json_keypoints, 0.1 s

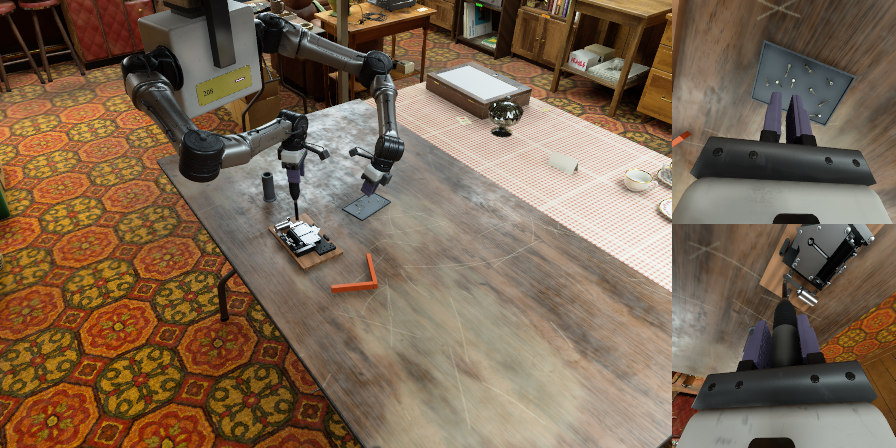R 377 8 200, 0 0 -100, 48 -88 0, 32. L 485 225 82, -31 -20 -93, -12 98 -17, 10. Base. Camera 1413 -909 1083, -54 57 -62, 74 68 -2
{"right": {"points": [376.3, 7.8, 319.5, 364.2, 30.9, 199.5, 389.2, -14.8, 199.5]}, "left": {"points": [522.4, 249.2, 193.7, 483.7, 239.6, 79.6, 487.2, 210.3, 84.8]}, "base": [0.0, 0.0, 0.000]}

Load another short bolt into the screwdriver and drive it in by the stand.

{"right": {"points": [377.1, 7.3, 321.0, 372.5, 16.1, 201.0, 382.1, -1.4, 201.0]}, "left": {"points": [531.3, 240.7, 193.4, 493.7, 248.7, 78.7, 490.0, 219.1, 81.8]}, "base": [-0.1, 0.0, 0.000]}
